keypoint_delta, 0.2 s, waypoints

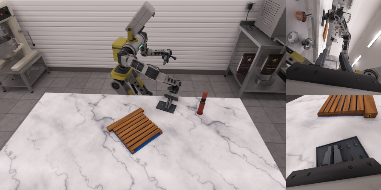R 183 969 971, -39 60 -70, -87 0 49, 6. L 200 847 1479, -32 -1 -95, 0 -100 1, 40. Base. Camera 987, -1 65 76, 100 1 0

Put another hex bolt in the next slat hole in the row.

R498484500494500503505500497 L500500500 B500500500
